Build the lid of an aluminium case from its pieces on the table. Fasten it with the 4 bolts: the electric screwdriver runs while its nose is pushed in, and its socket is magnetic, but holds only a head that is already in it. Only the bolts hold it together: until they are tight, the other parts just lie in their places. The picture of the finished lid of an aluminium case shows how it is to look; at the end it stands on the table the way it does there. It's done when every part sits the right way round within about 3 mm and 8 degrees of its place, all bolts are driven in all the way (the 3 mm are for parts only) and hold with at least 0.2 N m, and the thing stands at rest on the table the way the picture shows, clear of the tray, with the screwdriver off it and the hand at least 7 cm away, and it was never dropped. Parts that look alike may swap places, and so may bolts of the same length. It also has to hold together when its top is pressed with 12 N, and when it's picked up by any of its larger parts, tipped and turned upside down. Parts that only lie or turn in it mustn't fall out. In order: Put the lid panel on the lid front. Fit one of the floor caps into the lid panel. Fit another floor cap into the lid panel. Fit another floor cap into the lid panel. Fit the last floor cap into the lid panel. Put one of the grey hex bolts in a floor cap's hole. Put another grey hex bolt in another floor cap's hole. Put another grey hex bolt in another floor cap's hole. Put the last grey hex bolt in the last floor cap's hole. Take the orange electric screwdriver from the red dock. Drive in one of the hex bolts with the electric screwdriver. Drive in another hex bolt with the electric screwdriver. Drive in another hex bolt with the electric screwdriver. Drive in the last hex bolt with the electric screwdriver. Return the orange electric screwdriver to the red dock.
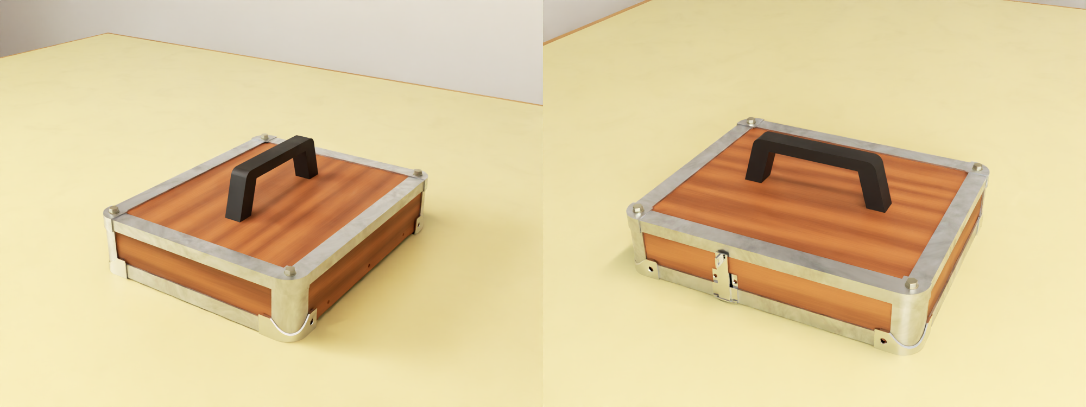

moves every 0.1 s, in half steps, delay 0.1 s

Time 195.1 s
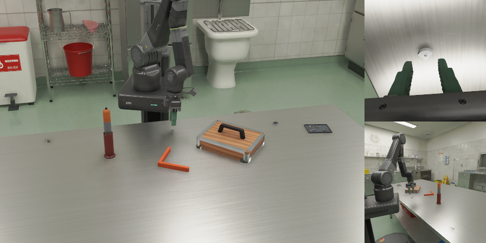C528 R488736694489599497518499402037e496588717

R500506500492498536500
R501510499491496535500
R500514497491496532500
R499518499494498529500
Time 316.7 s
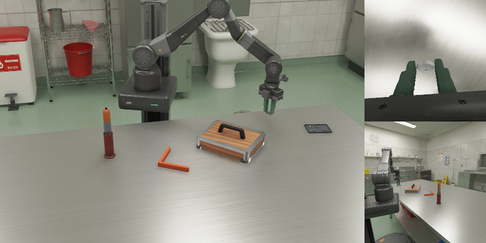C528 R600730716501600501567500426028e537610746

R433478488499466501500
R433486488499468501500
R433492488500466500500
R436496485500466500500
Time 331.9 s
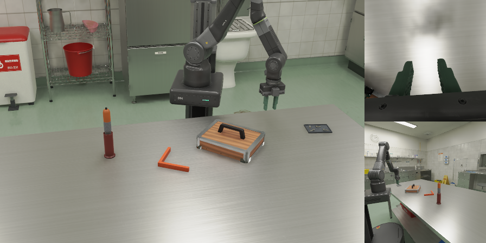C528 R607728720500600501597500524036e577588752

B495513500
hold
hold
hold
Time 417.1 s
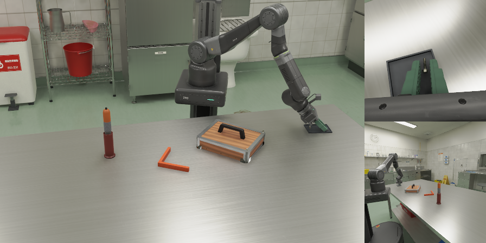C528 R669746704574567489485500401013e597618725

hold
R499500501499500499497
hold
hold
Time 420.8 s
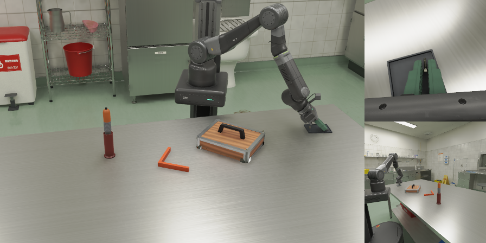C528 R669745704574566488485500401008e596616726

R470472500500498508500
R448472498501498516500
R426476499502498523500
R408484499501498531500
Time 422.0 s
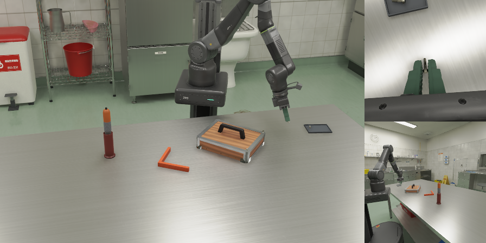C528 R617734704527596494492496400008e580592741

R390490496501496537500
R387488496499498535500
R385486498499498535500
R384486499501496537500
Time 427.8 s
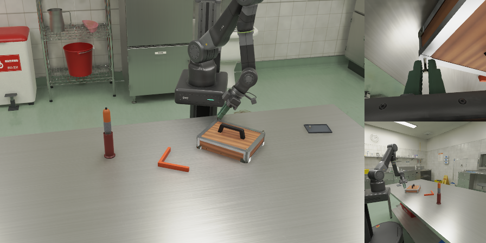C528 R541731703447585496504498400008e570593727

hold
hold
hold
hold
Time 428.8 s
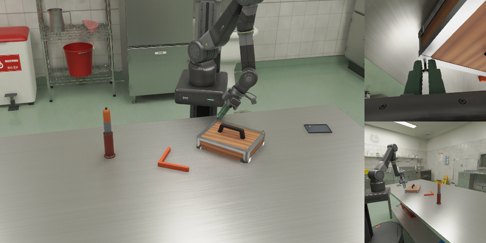C528 R541731703447585496504498400008e570593727

R499500501
hold
hold
hold
hold
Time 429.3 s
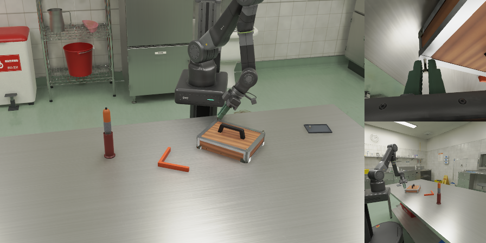C528 R541731703447585496504498400008e570593727

hold
hold
hold
hold
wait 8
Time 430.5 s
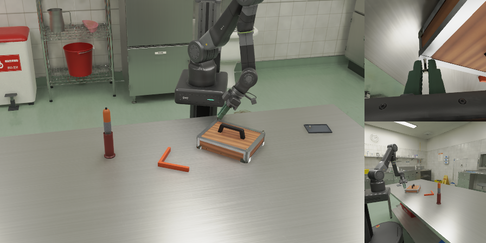C528 R541731703447585496504498400008e570593727

hold
R497500503
R496502501
R497504500
R497504500
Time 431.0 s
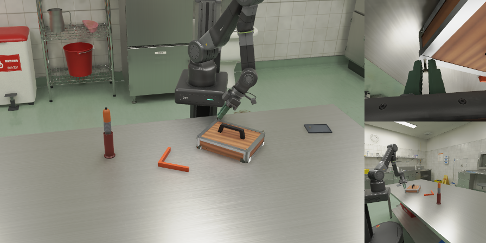C528 R541732703447585496504498400008e570594727

R499504501
hold
hold
hold
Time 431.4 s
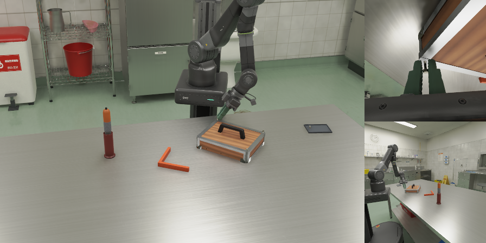C528 R541733703447585496504498400008e570594726

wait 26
R499500501500500500508
hold
hold
hold
hold
hold
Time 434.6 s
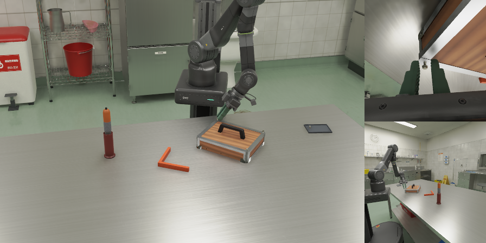C528 R541733703447584497504498400016e570595726

hold
hold
hold
hold
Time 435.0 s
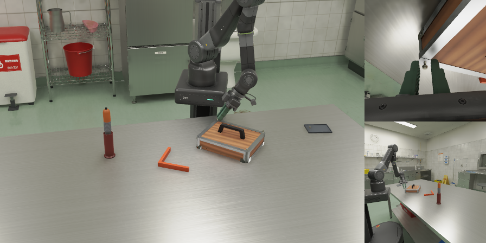C528 R541733703447584497504498400016e570595726

hold
hold
hold
hold
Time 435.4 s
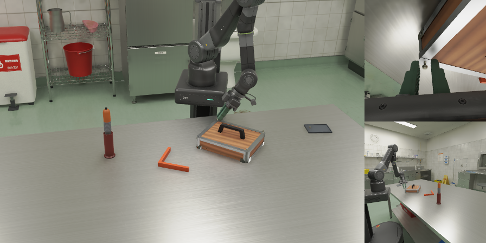C528 R541733703447584497504498400016e570595726

hold
hold
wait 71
R499496501
R499492501
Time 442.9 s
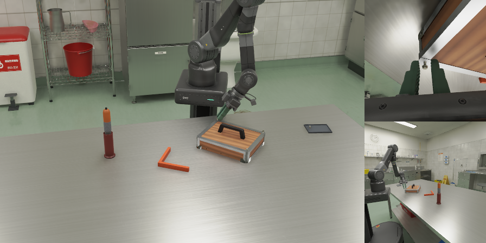C528 R541733703447584497504498400016e570595726

R501484501
R504478502500502500500
R515478502500508500500
R530482503501516501500
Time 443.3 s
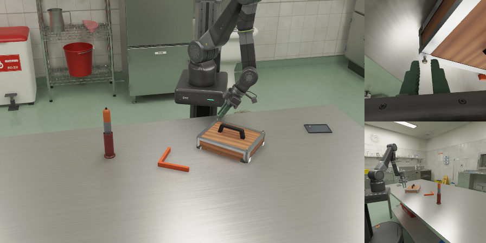C528 R543729703447585498501498400016e569592729

R547490504503524503500
R560500508503530503500
R569506508503532503500
R570506507501534504500
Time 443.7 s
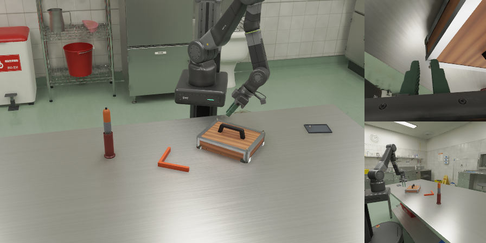C528 R555728704446583510481500402016e575594731

R572508508501536504500
R575508509503536503500
R575508509503534503500
R572506508503534503500
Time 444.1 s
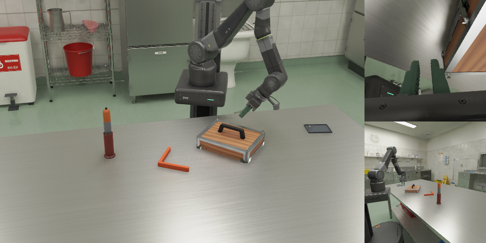C528 R571730705448581525457500410016e583601729

R570506507503536503500
R570506507503536503500
R572506508503534503500
R575506509503534503500
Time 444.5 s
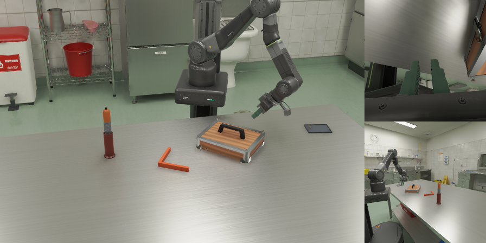C528 R587731706454579540435500424016e588607727

R573506510503534503500
R570506507503536503500
R569504505500536503500
R569506505500534503500
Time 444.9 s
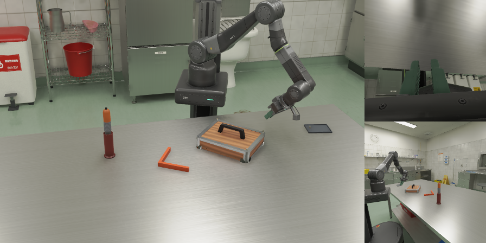C528 R603733707463578551418498443016e592614725

R570508507503534503500
R572512506503536503500
R572510506503536503500
R572508508501534501500
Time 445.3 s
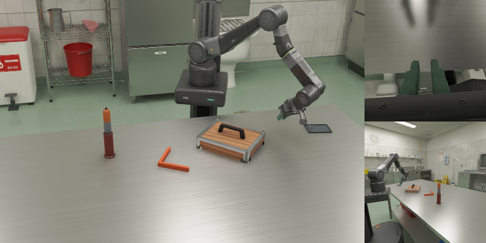C528 R619735708475576561406496466016e596620722

R575508509501534501500
R576504507501536501500
R573504507503536503500
R570506510503536503500
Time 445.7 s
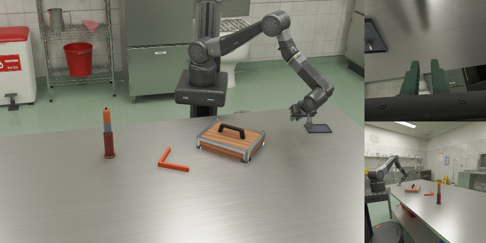C528 R635736709490574566401494491016e600626722

R567512510503534503500
R566512508501532501500
R558514505501528501500
R544514504500522500500
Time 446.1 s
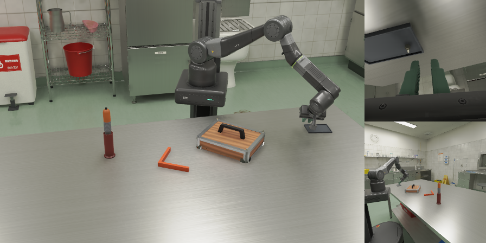C528 R649739710503573568401492514016e603631721

R524514503500514500500
R508512503
R500508503500502500500
R497504503
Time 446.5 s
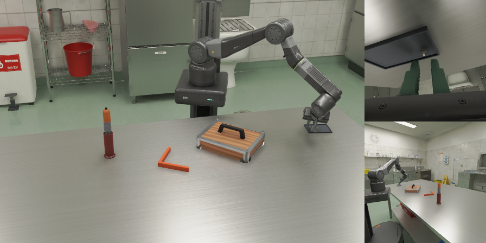C528 R653742711507573568402491520016e604633721

hold
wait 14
R499500501500502500500
R500502500
R497504500499502499500
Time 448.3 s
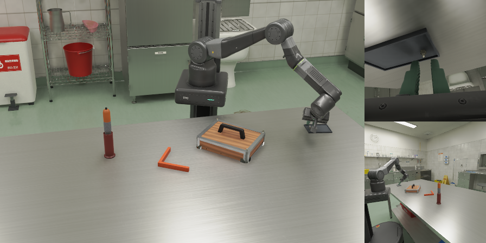C528 R653742711508573568403491521016e604633721

R497506500499504499500
R499508501
R500508500499504501500
R500508500
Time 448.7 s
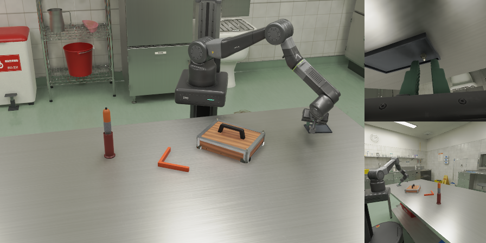C528 R653744710510573567403492523016e603634721

R499506501
R497504503
R497502503
hold
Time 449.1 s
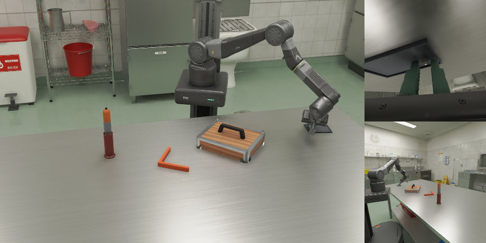C528 R653746710510574567403491524016e604635720

R499500501500500500495
R499500501
hold
hold
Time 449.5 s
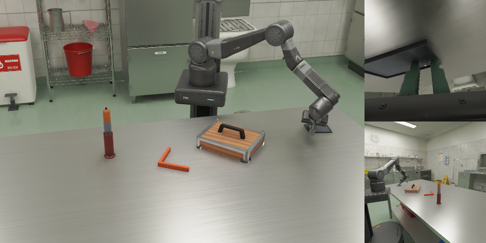C528 R652746710510574567403491524011e604635720

R499500501499500499497
R499498501
R499498501500500500497
hold
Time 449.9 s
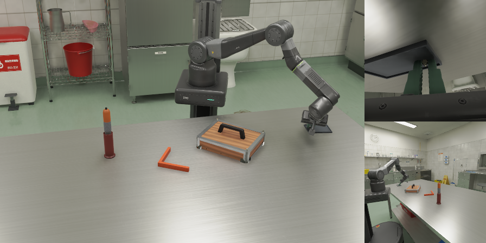C528 R653746710510574567403492524008e604635720

hold
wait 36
R499494501
R497486503
R494476502
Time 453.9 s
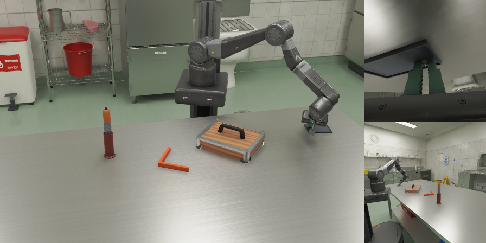C528 R653745710510574567403492524008e604635720

R490464501499502501500
R480450496496504504500
R469442493491504505500
R453436486487506509500
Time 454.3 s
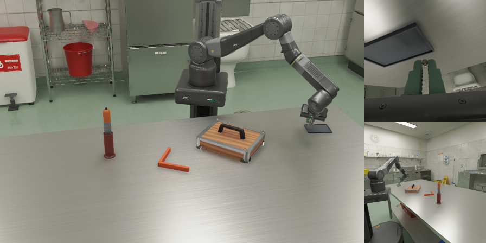C528 R649736710510576564404490526008e599624723

R440432478485510513500
R431432473484510515500
R424436474481510514500
R421442474479510516500
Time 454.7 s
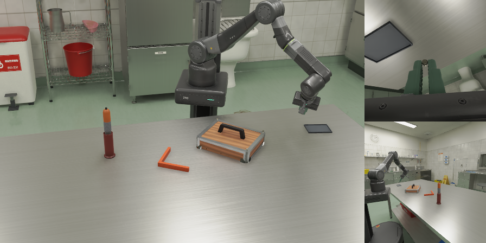C528 R634722704506584554408485535008e589608727

R417450473479512516500
R413458468478512517500
R408466466478512517500
R404476468476514518500
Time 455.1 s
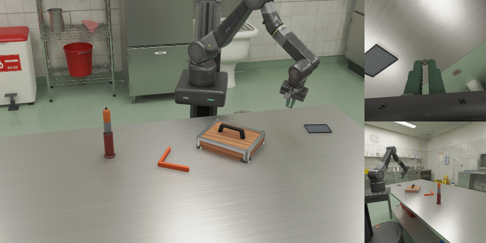C528 R616713698500592540414480546008e578595732

R403486469476514521500
R401492467476514521500
R400498466475514520500
R399500464475514520500
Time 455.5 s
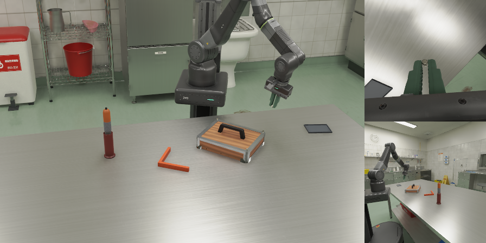C528 R598711692491596526421477558008e571590734

R400500463475514520500
R399500462475514520500
R397500463473514521500
R396502464473516521500
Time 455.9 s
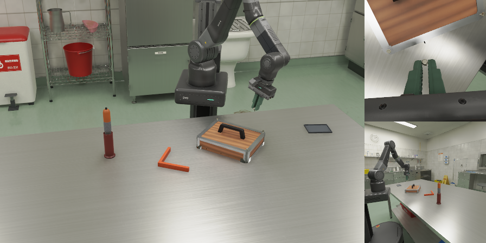C528 R573711683477597508433478571008e562585735

R396504467475516520500
R397508466475514520500
R399510464475514520500
R401520467475514520500
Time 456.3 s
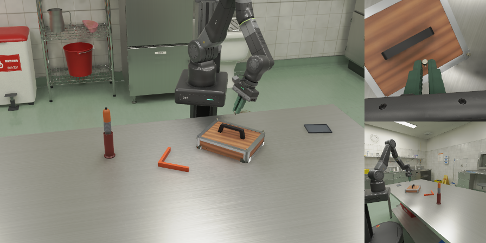C528 R554712677465594496443482580008e558584733

R404528468473514518500
R408534466475514520500
R410538465476512518500
R414542470478512517500
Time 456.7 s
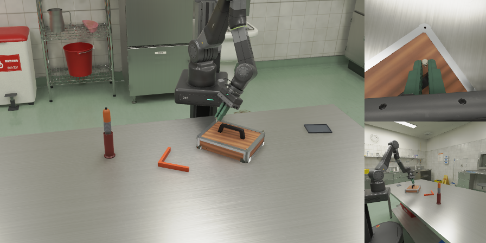C528 R532719669450585483455491589008e553590721

R421542474479512516500
R439538479484508512500
R458534486488504508500
R478524493493502504500
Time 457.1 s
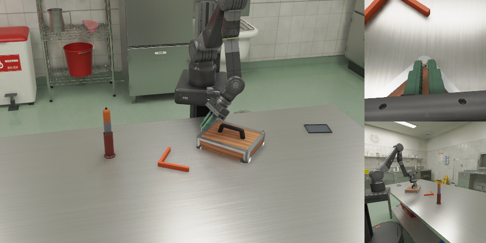C528 R519728664441578478462498592008e548597710

R490514498
R497506500
hold
hold
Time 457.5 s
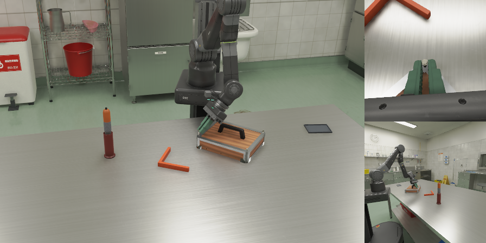C528 R517730664441577477462499593008e548599708

hold
R499498501
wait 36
R499500501
hold
R500502503
R501502504
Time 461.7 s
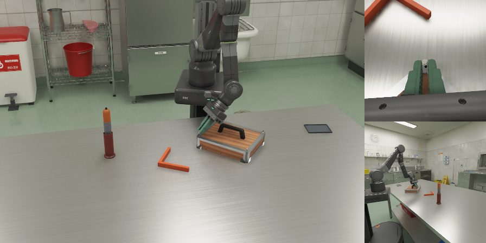C528 R517730664441577477462499592008e548600707

R500502503
R499502501
R499502501
R500502503
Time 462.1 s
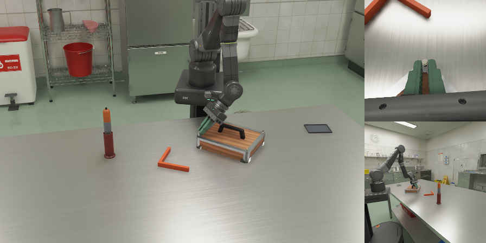C528 R517731664441577477462499592008e548600707

R500502503
R499502501
hold
hold
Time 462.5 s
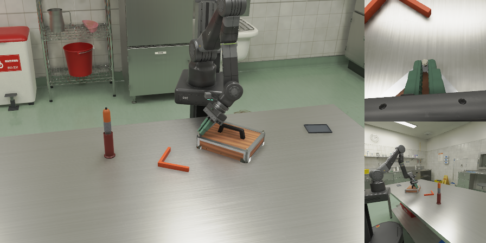C528 R517731663441577477462499593008e548601706

hold
hold
hold
hold
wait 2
